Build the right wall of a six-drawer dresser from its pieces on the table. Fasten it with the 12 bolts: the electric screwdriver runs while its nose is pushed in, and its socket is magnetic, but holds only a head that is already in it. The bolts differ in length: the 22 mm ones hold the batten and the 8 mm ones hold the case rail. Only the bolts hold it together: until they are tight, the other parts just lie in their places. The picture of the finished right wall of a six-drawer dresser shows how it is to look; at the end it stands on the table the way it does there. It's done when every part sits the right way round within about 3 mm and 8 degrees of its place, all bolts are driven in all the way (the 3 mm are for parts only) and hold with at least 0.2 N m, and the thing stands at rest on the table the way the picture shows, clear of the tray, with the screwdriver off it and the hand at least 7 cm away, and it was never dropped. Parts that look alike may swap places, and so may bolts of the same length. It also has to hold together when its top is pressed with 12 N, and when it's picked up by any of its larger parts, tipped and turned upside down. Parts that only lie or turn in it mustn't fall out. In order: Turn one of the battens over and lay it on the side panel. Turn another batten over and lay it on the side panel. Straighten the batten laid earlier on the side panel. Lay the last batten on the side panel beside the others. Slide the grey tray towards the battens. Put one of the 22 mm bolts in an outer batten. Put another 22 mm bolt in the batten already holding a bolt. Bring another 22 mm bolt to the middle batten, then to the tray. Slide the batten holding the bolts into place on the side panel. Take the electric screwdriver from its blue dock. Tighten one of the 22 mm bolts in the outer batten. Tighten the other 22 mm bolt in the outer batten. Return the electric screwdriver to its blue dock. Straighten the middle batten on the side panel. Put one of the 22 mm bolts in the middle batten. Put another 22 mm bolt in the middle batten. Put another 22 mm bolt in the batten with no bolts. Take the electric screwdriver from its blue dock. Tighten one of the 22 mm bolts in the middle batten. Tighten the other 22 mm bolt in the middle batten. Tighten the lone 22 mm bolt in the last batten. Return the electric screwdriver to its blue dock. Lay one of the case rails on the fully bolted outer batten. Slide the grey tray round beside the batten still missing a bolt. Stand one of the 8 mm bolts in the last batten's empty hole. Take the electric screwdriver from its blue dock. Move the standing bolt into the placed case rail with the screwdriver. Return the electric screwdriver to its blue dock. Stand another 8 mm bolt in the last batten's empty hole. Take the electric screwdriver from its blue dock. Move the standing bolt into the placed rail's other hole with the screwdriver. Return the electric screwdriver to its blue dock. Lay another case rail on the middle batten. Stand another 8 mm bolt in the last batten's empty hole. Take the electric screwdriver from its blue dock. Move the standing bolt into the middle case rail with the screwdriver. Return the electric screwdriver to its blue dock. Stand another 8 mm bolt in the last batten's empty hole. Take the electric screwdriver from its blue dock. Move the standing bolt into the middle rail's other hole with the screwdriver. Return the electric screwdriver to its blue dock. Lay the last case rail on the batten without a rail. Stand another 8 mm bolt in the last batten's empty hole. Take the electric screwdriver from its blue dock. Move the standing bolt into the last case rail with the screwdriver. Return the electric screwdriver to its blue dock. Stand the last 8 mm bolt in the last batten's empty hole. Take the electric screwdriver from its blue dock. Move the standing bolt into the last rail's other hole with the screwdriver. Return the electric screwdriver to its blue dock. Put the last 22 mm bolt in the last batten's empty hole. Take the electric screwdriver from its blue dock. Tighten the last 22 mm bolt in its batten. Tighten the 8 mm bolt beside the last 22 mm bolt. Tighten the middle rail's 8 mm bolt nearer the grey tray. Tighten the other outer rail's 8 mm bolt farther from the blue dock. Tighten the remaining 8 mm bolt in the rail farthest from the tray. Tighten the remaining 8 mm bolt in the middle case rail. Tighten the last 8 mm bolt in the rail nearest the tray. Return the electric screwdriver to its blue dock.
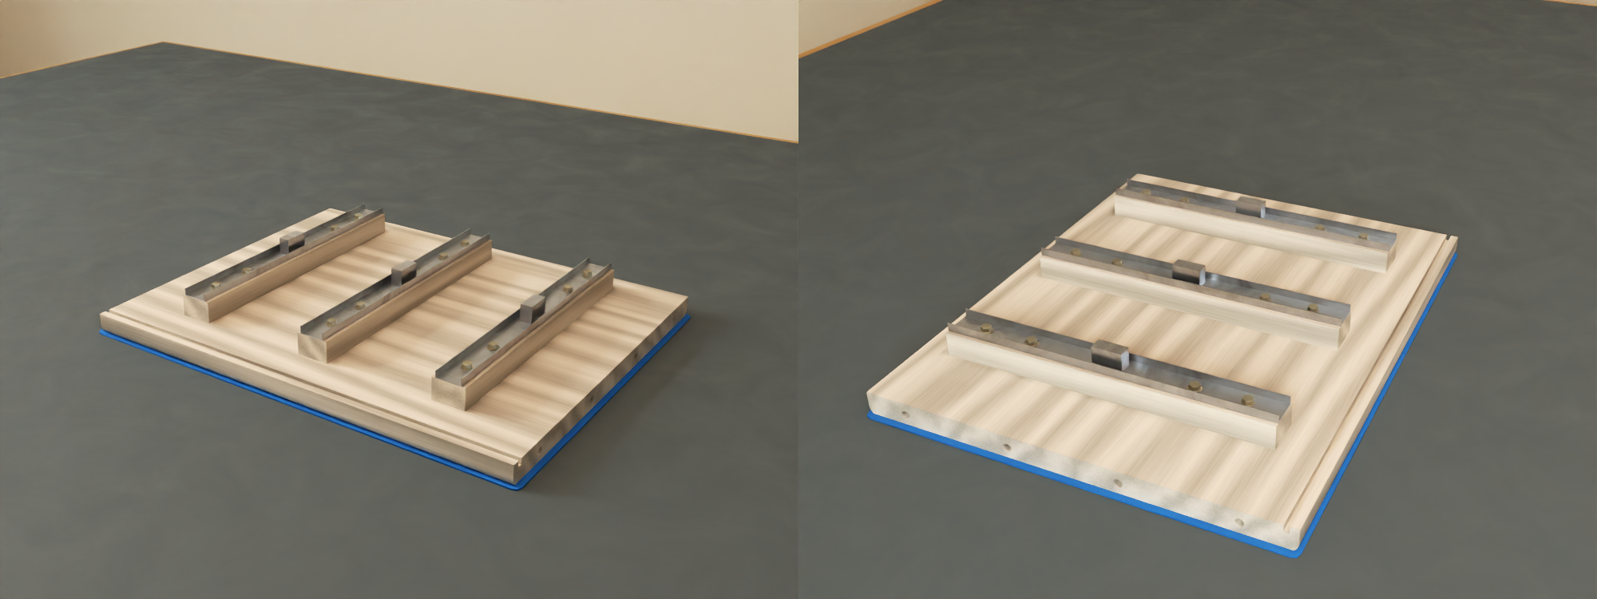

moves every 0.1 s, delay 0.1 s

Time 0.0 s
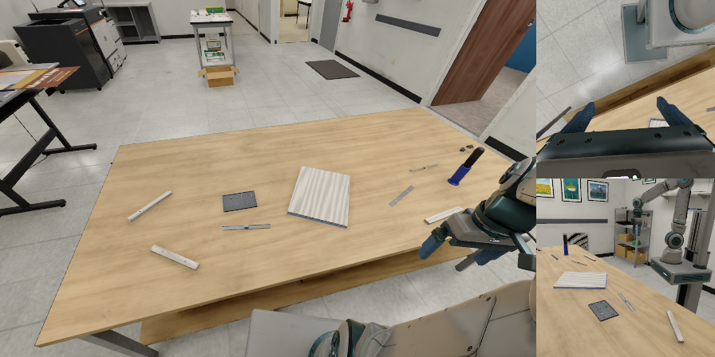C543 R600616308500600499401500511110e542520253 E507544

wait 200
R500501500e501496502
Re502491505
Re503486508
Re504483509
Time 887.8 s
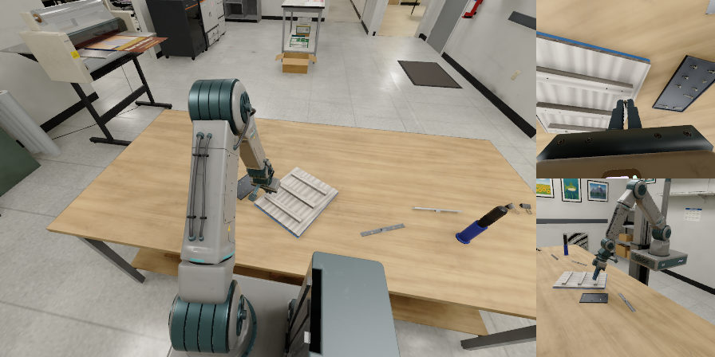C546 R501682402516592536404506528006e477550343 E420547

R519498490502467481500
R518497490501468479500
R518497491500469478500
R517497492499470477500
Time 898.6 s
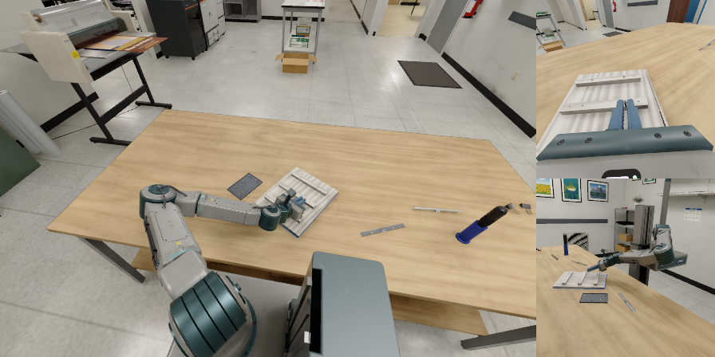C546 R535681391561542567574500433006e415631349 E420547

R503501504
R504501504
R504501504
R503501504
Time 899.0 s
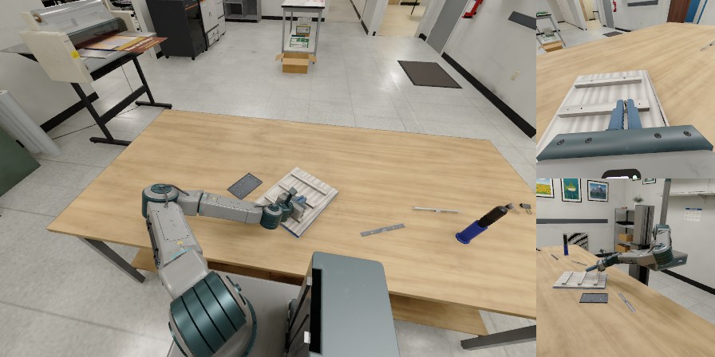C546 R537682393561542567574500433006e417632350 E420547

R503501505
R503500505
R504500505
R504500504
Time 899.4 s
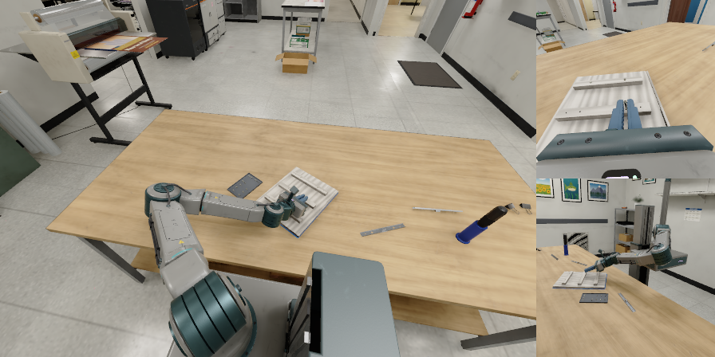C546 R538682395561542567574500433006e418632351 E420547

R503501504500499500500
R502502502
R501502500
R500503499
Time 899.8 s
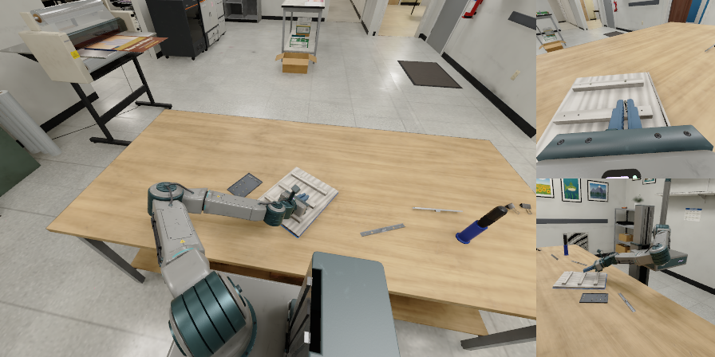C546 R539682396560542568575500434006e420632351 E420547

R500503500
R500503500
R500502500
R500502500
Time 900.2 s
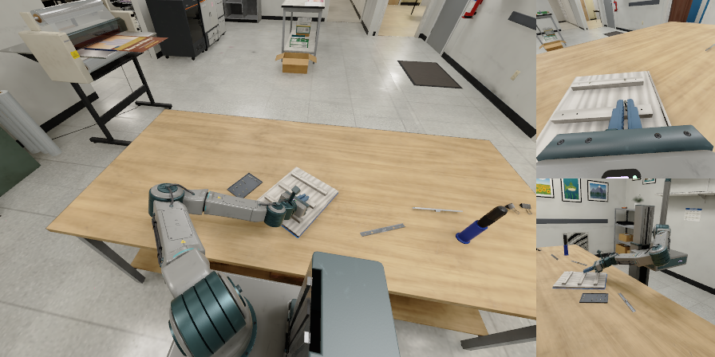C546 R539684396560542568575500434006e420634351 E420547

R500502500
hold
R500502500
R499502500
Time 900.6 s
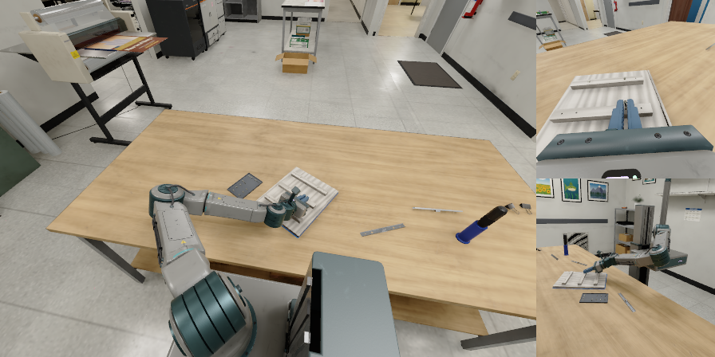C546 R539684396560542568575500434006e420634351 E420547

R499502500
hold
R500502500
R500502500
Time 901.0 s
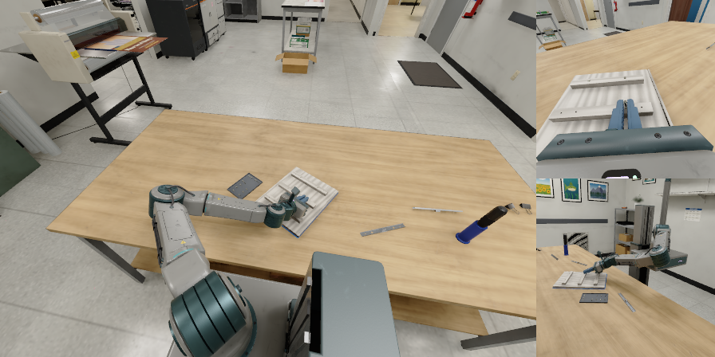C546 R539685396560542568575500434006e420635351 E420547

R500502500
R500502500
hold
hold
